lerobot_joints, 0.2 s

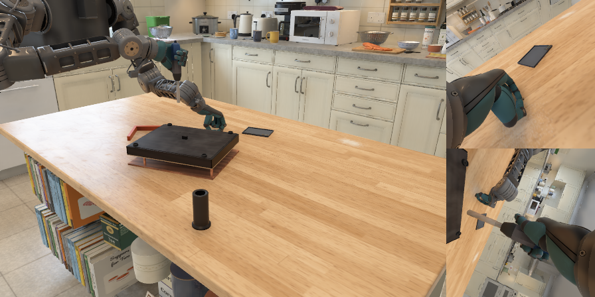R joints 56 52 -62 115 -91 24 82, 567 -43 321, 86 40 -31, -43 90 -3, 0, tips 64 97 78, 21 35 78, 6 29 63, -11 32 65. L joints 13 13 -33 93 -21 -91 94, 529 198 -7, 14 -5 -99, -48 -88 -3, 0, tips 18 -40 103, 20 -54 105, 6 -44 66, -10 -42 58. Torso joints 362. Base. Camera 1170 -1088 521, -40 84 -38, 90 43 -1
{"right_j1.pos": 55.7, "right_j2.pos": 52.2, "right_j3.pos": -62.4, "right_j4.pos": 114.7, "right_j5.pos": -91.5, "right_j6.pos": 24.3, "right_j7.pos": 82.1, "right_grip.pos": 0, "right_thumb_x.pos": 64.0, "right_thumb_y.pos": 96.8, "right_thumb_z.pos": 78.5, "right_index_x.pos": 20.9, "right_index_y.pos": 34.6, "right_index_z.pos": 78.0, "right_middle_x.pos": 5.6, "right_middle_y.pos": 29.4, "right_middle_z.pos": 63.1, "right_ring_x.pos": -10.8, "right_ring_y.pos": 31.6, "right_ring_z.pos": 65.5, "left_j1.pos": 13.0, "left_j2.pos": 12.9, "left_j3.pos": -32.5, "left_j4.pos": 92.6, "left_j5.pos": -21.0, "left_j6.pos": -91.1, "left_j7.pos": 93.7, "left_grip.pos": 0, "left_thumb_x.pos": 18.1, "left_thumb_y.pos": -40.1, "left_thumb_z.pos": 103.5, "left_index_x.pos": 19.5, "left_index_y.pos": -54.1, "left_index_z.pos": 105.5, "left_middle_x.pos": 6.2, "left_middle_y.pos": -44.2, "left_middle_z.pos": 65.6, "left_ring_x.pos": -10.1, "left_ring_y.pos": -42.1, "left_ring_z.pos": 58.2, "t1.pos": 361.5, "forward.pos": 0.0, "left.pos": 0.0, "turn_left.pos": 0.0}

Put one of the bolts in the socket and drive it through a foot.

{"right_j1.pos": 55.9, "right_j2.pos": 52.2, "right_j3.pos": -62.4, "right_j4.pos": 114.7, "right_j5.pos": -91.5, "right_j6.pos": 24.6, "right_j7.pos": 82.4, "right_grip.pos": 0, "right_thumb_x.pos": 64.7, "right_thumb_y.pos": 95.7, "right_thumb_z.pos": 80.0, "right_index_x.pos": 21.1, "right_index_y.pos": 34.9, "right_index_z.pos": 73.3, "right_middle_x.pos": 5.0, "right_middle_y.pos": 32.2, "right_middle_z.pos": 58.2, "right_ring_x.pos": -10.9, "right_ring_y.pos": 33.0, "right_ring_z.pos": 61.6, "left_j1.pos": 12.9, "left_j2.pos": 12.8, "left_j3.pos": -32.6, "left_j4.pos": 92.1, "left_j5.pos": -20.9, "left_j6.pos": -90.8, "left_j7.pos": 93.8, "left_grip.pos": 0, "left_thumb_x.pos": 18.1, "left_thumb_y.pos": -43.1, "left_thumb_z.pos": 103.5, "left_index_x.pos": 19.5, "left_index_y.pos": -51.1, "left_index_z.pos": 105.5, "left_middle_x.pos": 6.2, "left_middle_y.pos": -44.1, "left_middle_z.pos": 65.2, "left_ring_x.pos": -10.1, "left_ring_y.pos": -42.1, "left_ring_z.pos": 57.8, "t1.pos": 361.3, "forward.pos": 0.1, "left.pos": 0.0, "turn_left.pos": 0.0}
